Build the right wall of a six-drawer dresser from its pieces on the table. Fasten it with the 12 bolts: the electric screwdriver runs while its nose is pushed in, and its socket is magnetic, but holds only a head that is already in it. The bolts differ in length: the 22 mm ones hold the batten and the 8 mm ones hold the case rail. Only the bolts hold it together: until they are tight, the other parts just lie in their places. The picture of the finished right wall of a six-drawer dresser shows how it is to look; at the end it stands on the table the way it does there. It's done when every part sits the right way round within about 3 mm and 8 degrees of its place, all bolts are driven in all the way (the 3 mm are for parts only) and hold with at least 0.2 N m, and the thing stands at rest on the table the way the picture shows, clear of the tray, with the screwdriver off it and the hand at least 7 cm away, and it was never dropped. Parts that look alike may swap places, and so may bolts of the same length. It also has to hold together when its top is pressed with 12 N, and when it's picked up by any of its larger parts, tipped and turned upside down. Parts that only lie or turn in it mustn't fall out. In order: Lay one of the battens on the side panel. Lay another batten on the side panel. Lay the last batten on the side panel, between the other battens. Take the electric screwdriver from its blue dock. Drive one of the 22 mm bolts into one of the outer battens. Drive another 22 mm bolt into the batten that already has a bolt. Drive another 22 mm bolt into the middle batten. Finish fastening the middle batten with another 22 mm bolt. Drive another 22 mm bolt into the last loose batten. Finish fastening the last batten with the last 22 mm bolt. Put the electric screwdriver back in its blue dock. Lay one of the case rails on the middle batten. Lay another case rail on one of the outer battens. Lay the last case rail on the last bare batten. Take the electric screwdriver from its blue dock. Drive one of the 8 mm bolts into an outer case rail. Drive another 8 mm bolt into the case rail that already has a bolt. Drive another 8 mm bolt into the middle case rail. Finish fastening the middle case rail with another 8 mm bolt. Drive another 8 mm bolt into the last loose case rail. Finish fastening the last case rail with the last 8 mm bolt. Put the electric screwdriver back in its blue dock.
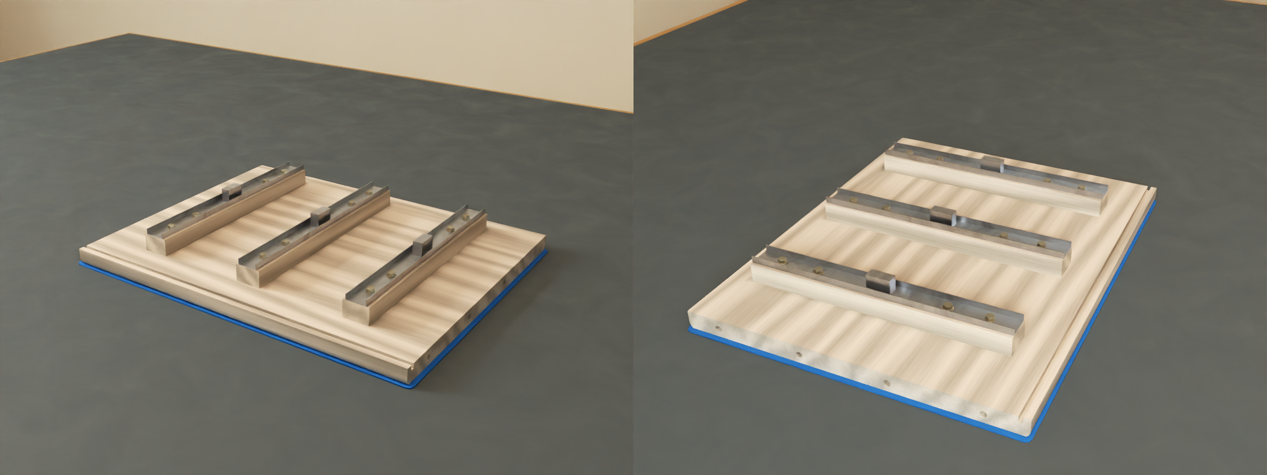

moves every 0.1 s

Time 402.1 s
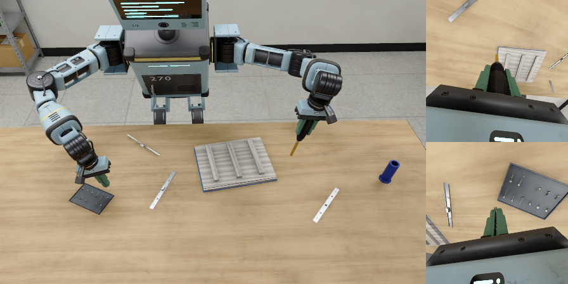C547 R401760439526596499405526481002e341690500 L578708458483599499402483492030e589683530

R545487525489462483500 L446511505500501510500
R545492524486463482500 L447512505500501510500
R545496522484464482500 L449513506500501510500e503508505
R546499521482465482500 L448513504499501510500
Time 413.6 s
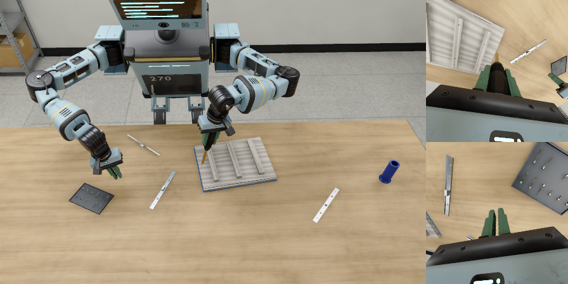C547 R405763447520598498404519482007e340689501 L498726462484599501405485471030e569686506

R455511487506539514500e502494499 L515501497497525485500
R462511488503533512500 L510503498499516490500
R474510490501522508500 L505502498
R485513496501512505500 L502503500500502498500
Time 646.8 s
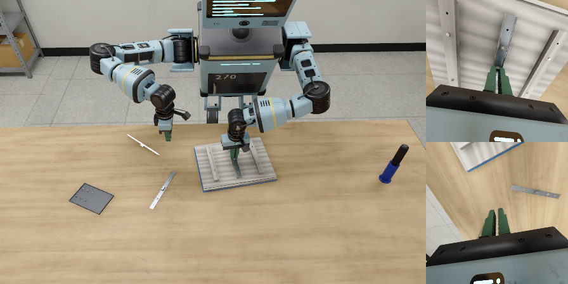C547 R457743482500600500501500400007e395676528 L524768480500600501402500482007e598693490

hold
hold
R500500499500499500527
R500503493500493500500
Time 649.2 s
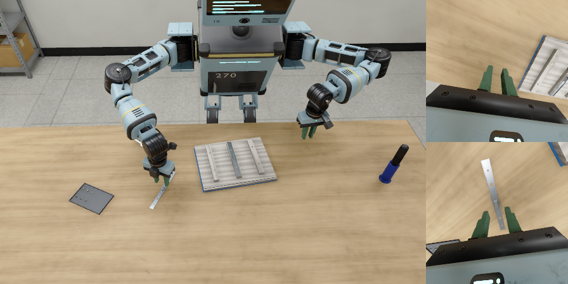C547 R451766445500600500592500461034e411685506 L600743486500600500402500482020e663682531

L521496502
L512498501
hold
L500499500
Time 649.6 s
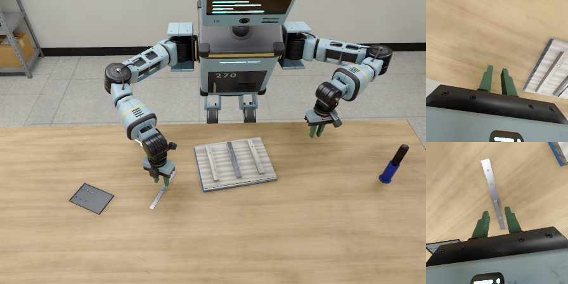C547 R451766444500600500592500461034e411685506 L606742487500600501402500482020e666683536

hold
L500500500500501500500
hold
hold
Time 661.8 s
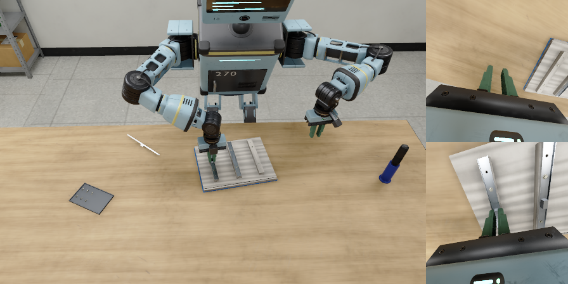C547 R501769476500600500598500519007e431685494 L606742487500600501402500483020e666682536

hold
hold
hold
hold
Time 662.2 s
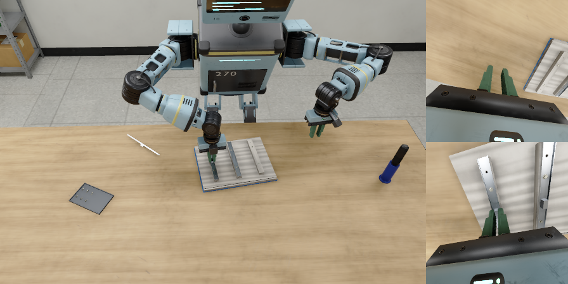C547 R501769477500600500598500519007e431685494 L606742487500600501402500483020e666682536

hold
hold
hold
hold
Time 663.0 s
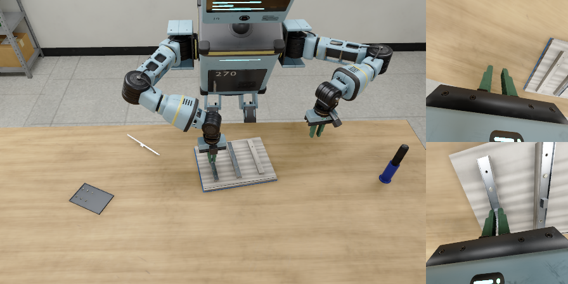C547 R501769476500600500598500519007e431685494 L606742487500600501402500483020e666682536

R501502500
R501502502
R501502503
hold
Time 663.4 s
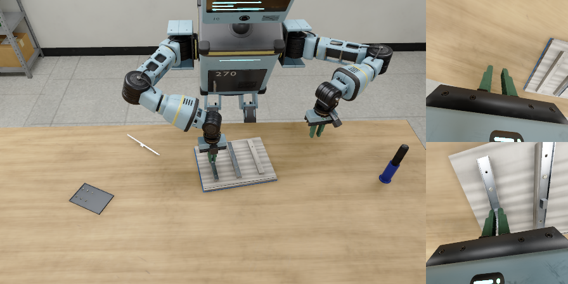C547 R501769476499600500598501519007e431685494 L606742487500600501402500483020e666682536

R499501501
R497501500
R497501499
hold
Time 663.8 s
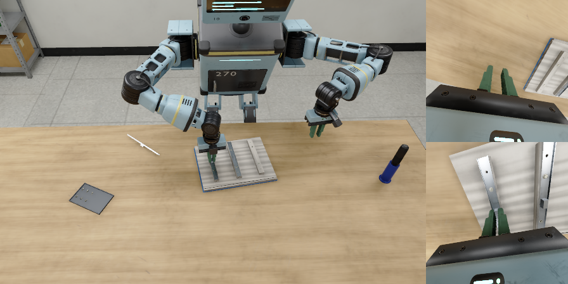C547 R500769476500600500598500519007e430685494 L606742487500600501402500483020e666682536

R500502500
R502502500
hold
hold
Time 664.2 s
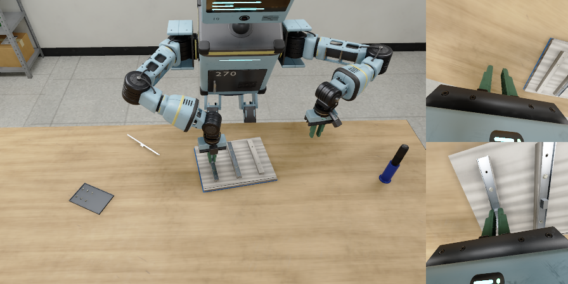C547 R501770476499600500598500519007e431685494 L606742487500600501402500483020e666682536

R500501500
R498500500
R497500500
hold
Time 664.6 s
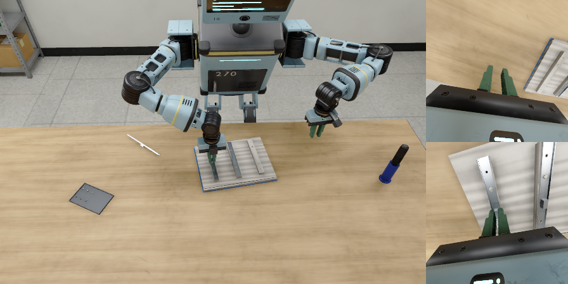C547 R501770476500600500598500519007e430685494 L606742487500600501402500483020e666682536

R499500499
R501500498
hold
hold
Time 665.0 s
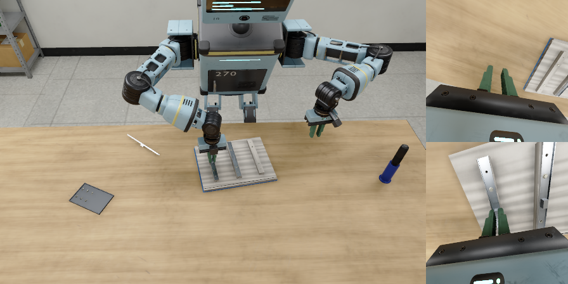C547 R501770476500600501598500519007e431685494 L606741487500600501402500483020e666682536

R500501499
R499501501
hold
hold
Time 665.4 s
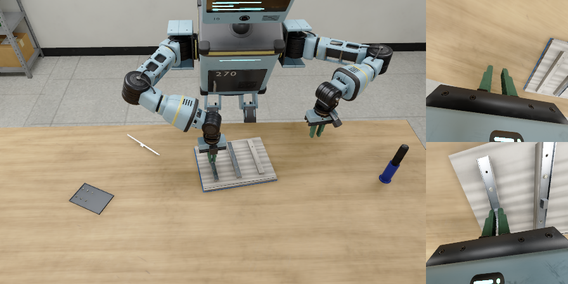C547 R501770476500600500598500519007e431685494 L606742487500600501402500483020e666682536

hold
hold
hold
hold
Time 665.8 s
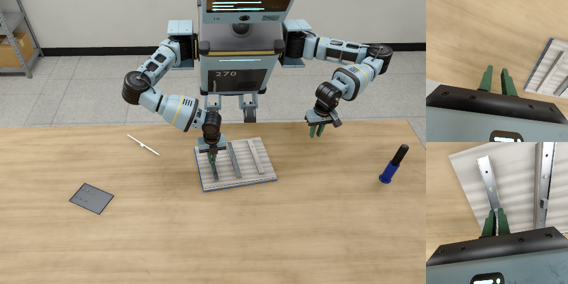C547 R501770476500600500598500519007e431685494 L606742487500600501402500483020e666682536

hold
hold
hold
hold
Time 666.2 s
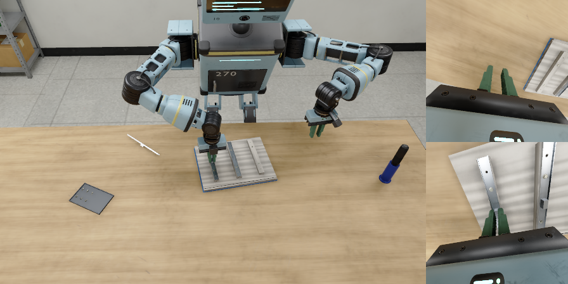C547 R501770476500600500598500519007e431685494 L606742487500600501402500483020e666682536

hold
hold
hold
hold
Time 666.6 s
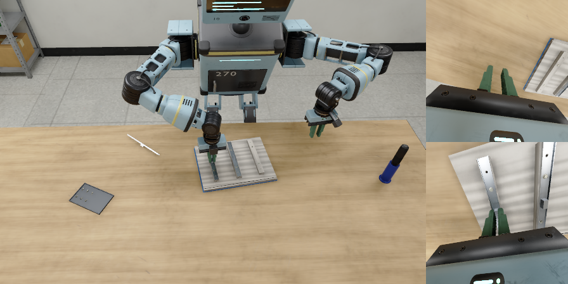C547 R501770476500600500598500519007e431685494 L606742487500600501402500483020e666682536

hold
hold
hold
hold
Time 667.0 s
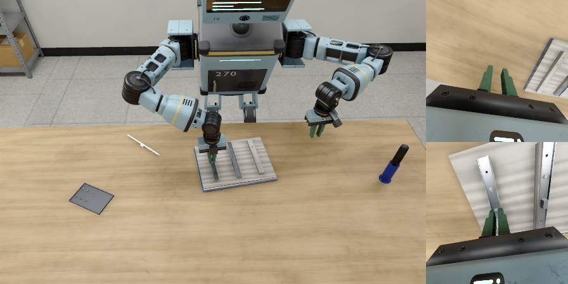C547 R501770476500600500598500519007e431685494 L606742487500600501402500483020e666682536

hold
hold
hold
hold
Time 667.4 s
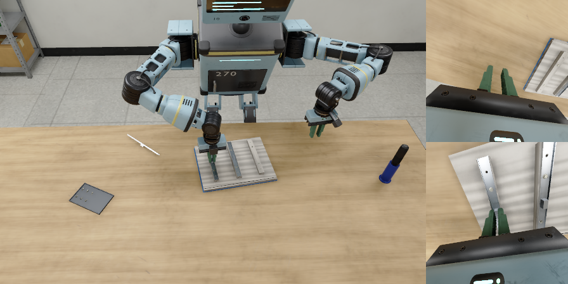C547 R501770476500600500598500519007e431685494 L606742487500600501402500483020e666682536

hold
hold
hold
hold
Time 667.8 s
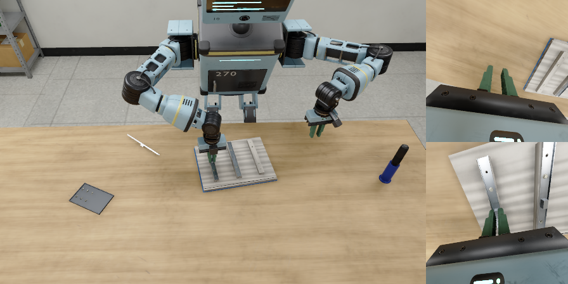C547 R501770476500600500598500519007e431685494 L606742487500600501402500483020e666682536

hold
hold
hold
hold
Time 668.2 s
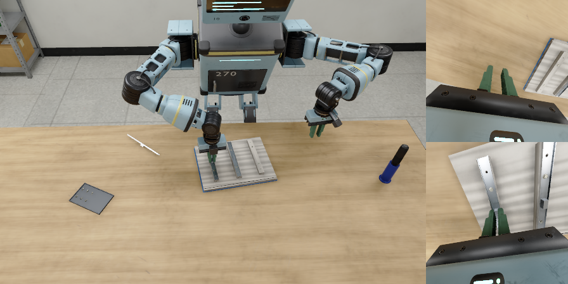C547 R501770476500600500598500519007e431685494 L606742487500600501402500483020e666682536

hold
hold
hold
hold
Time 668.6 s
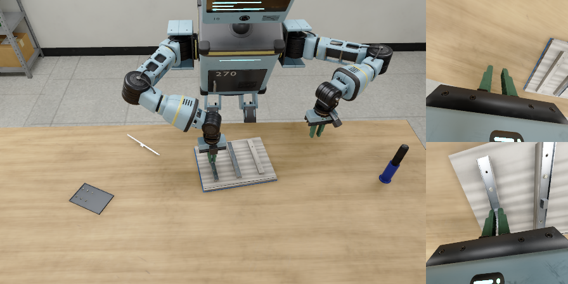C547 R501770476500600500598500519007e431685494 L606742487500600501402500483020e666682536

hold
hold
hold
hold
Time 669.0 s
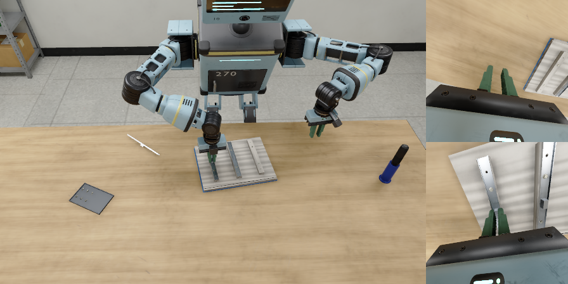C547 R501770476500600500598500519007e431685494 L606742487500600501402500483020e666682536

hold
hold
hold
hold
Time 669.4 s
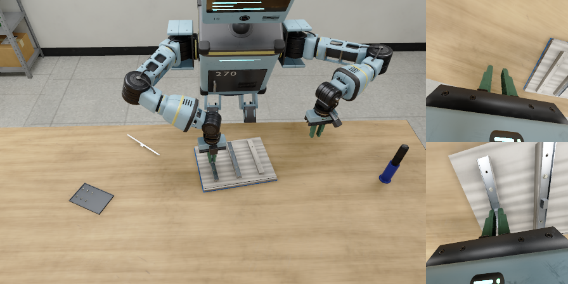C547 R501770476500600500598500519007e431685494 L606742487500600501402500483020e666682536

hold
hold
hold
hold
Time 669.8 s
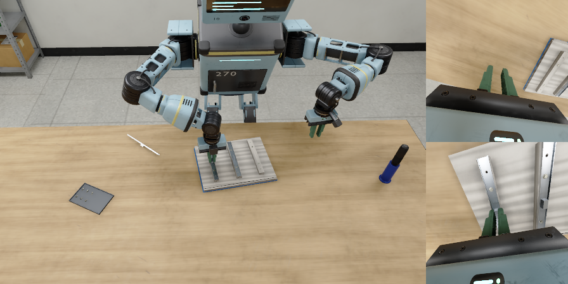C547 R501770476500600500598500519007e431685494 L606742487500600501402500483020e666682536

hold
hold
hold
hold
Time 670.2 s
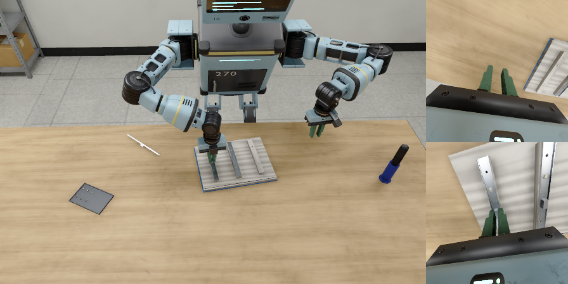C547 R501770476500600500598500519007e431685494 L606742487500600501402500483020e666682536

hold
hold
hold
hold
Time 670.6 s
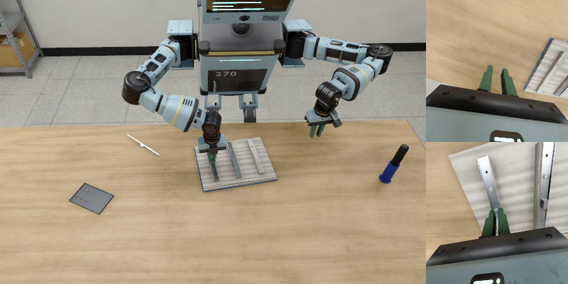C547 R501770476500600500598500519007e431685494 L606742487500600501402500483020e666682536

hold
hold
hold
hold
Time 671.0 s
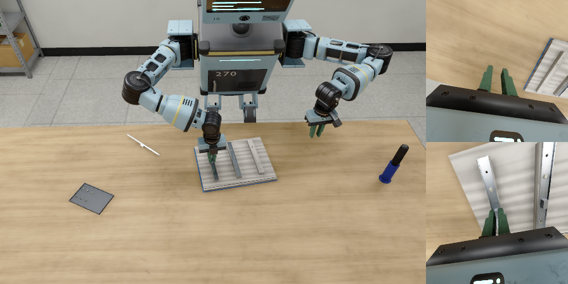C547 R501770476500600500598500519007e431685494 L606742487500600501402500483020e666682536

hold
hold
hold
hold
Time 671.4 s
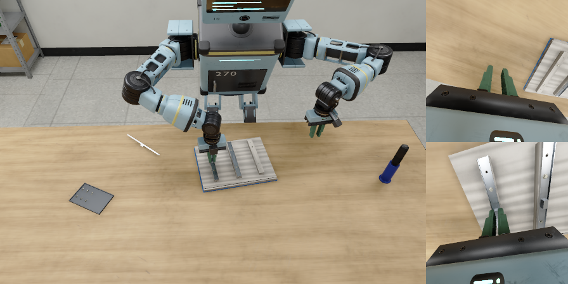C547 R501770476500600500598500519007e431685494 L606742487500600501402500483020e666682536

hold
hold
hold
hold
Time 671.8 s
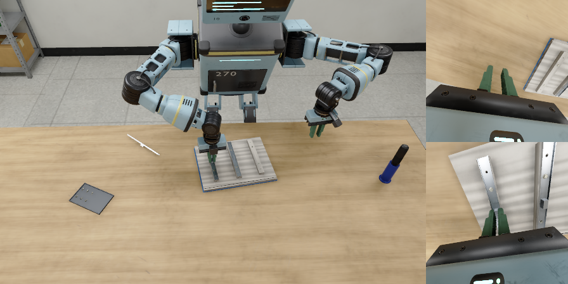C547 R501770476500600500598500519007e431685494 L606742487500600501402500483020e666682536

hold
hold
hold
hold
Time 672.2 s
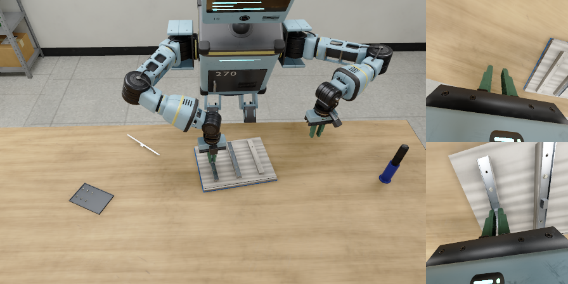C547 R501770476500600500598500519007e431685494 L606742487500600501402500483020e666682536

hold
hold
hold
hold
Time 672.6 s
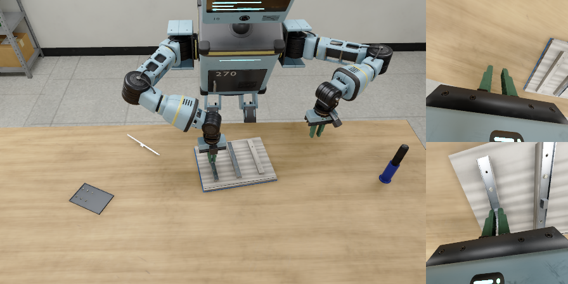C547 R501770476500600500598500519007e431685494 L606742487500600501402500483020e666682536

hold
hold
hold
R500501500501500500515
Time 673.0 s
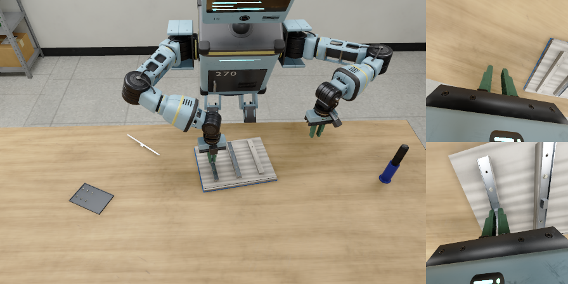C547 R501770476500600500598500519009e431685494 L606742487500600501402500483020e666682536

R500501500500500501513
hold
R500501501500500500500 L500500500
hold
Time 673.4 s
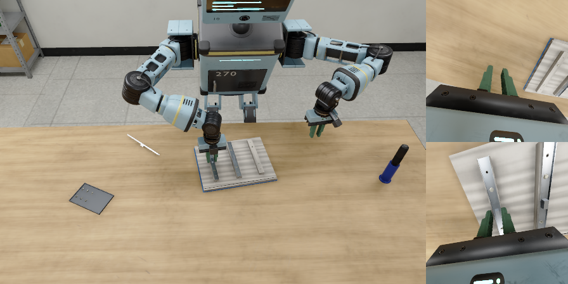C547 R500770477499600500598501519020e431685494 L606742487500600501402500483020e666682536

R500501500
R500495500
R500483500
R497472502500504500514e493482504
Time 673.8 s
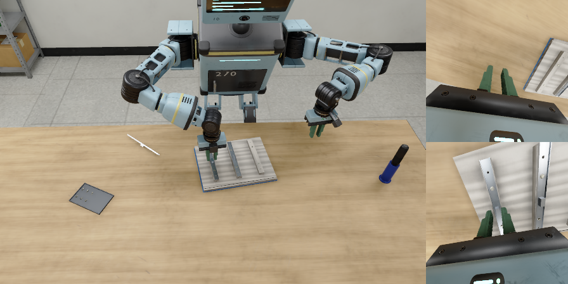C547 R500765477499600500598501518020e430684494 L606741487500600501402500483020e666682536

R489466506500511500500
R477471510501522500500
R464482513500534500500
R453494517500542500500e457496531
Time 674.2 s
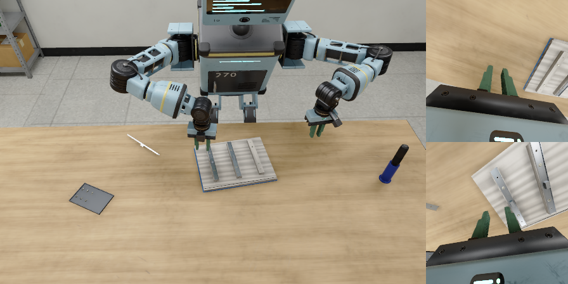C547 R489755481500600500598500479034e420678501 L606742487500600501402500483020e666683536

R449497519500544500500
R447498519501545500500
R447500517501544500500
R448501516500545500500e462507549
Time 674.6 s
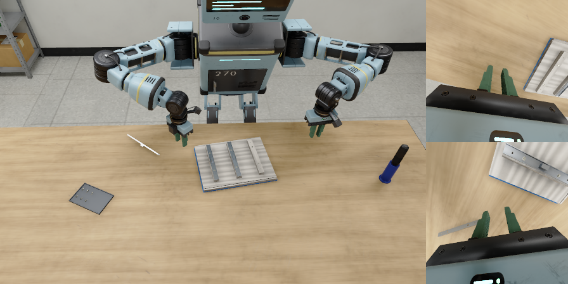C547 R466754488501600501564500423034e400679519 L606742487500600501402500483020e666682536

R449505517500544501500
R450507519500544501500
R452509520501544500500
R451509520500544500500
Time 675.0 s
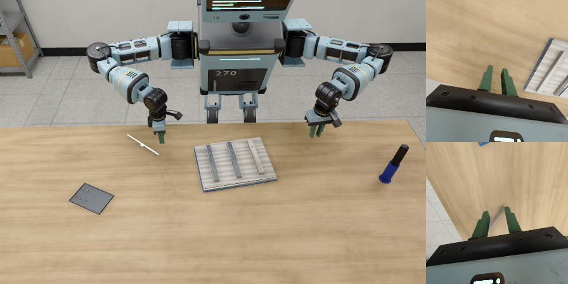C547 R445757496501600500502500400034e387684542 L606742487500600501402500483020e666681536

R449511519500543500500
R452511517500541500500e491517554
R456510515501537501500
R467510511500528501500
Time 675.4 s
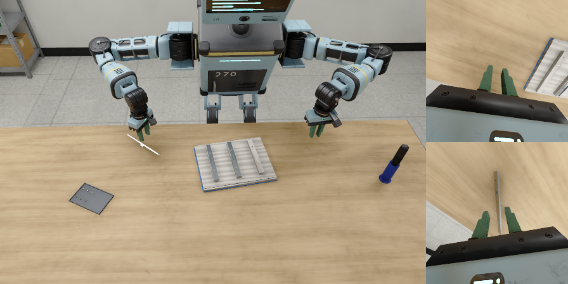C547 R425762503501600500447501415034e383691565 L606741487500600501402500483020e666682536

R481512507500517500500
R492512503500508500500
hold
R500501500
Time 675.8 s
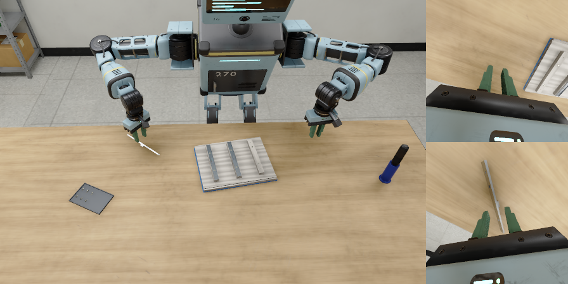C547 R421765504501600500438501422034e382692570 L606741487500600501402500483020e666682536

hold
hold
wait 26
R500500500500500500494
R504506497
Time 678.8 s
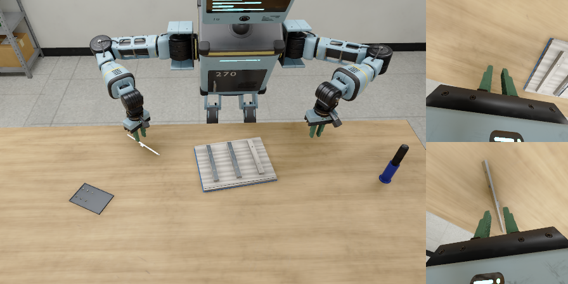C547 R422766504501600500438500421028e382692570 L606741487500600501402500483020e666682536

R509513492
R512517489
R513518489
R510516492
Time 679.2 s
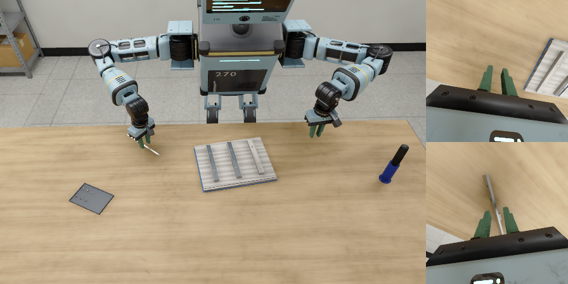C547 R427773500501600500438501421028e383691560 L606742487500600501402500483020e666682536

R506513496
R503512498
R502512499
R501508500
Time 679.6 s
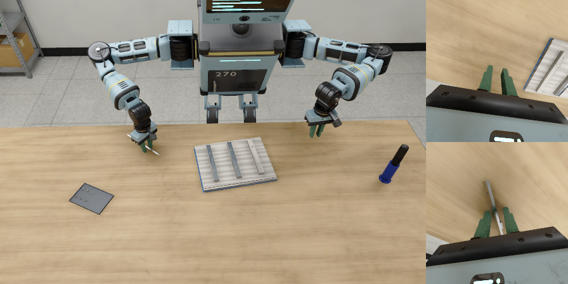C547 R428778499501600500438501421028e384691556 L606742487500600501402500483020e666682536

R500503500
hold
R500501500500500500472
hold
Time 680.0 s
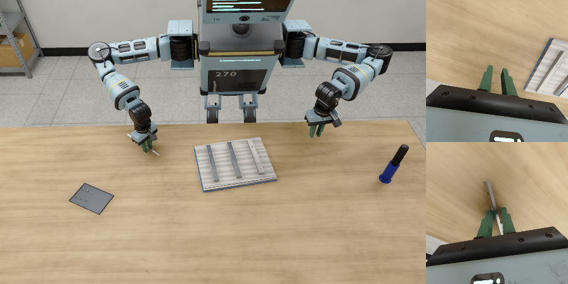C547 R428778499501600500438500421012e384691555 L606741487500600501402500483020e666682536

hold
hold
hold
hold
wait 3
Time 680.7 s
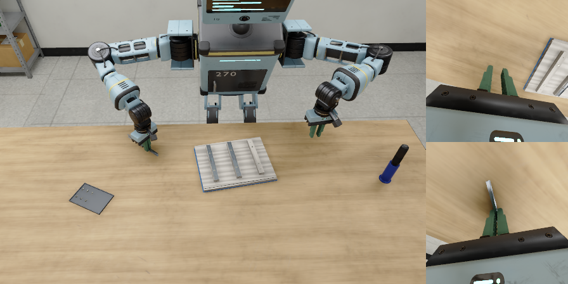C547 R428778499501600500438500421004e384691555 L606742487500600501402500483020e666682536

hold
hold
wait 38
R500498500 L497500500500500501510
R501488499 L486500498501502503500
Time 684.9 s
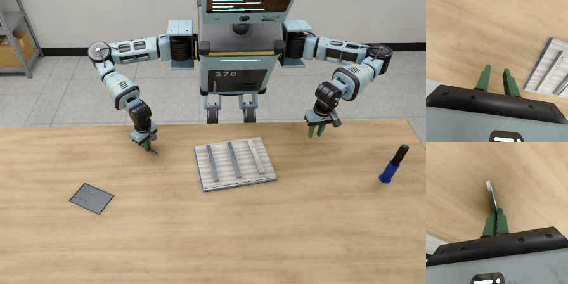C547 R428777499501600500438500421004e384691555 L605741487499600501402499483030e666682536

R505477498499497499500 L474500496502506507500
R518472495498490497500 L461498493504509511500
R532474493496482494500 L452495492504510513500e483499473
R544481493493475491500e502494487 L447496492504511514500
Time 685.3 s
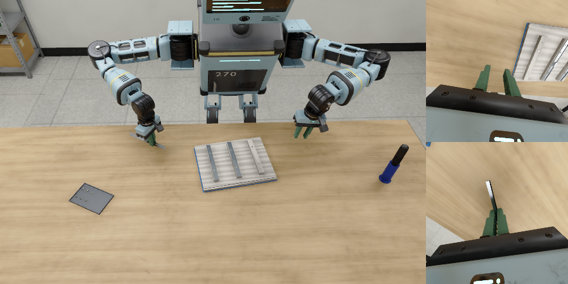C547 R438766497508600496454500411004e384690556 L587740484484598507401484496030e661682527

R550486494492470490500 L445496492504511515500
R552488493490469490500 L445495491503511515500
R553490493489470490500 L445494490502510516500
R555489493487470491500e508495472 L446492491501510516500
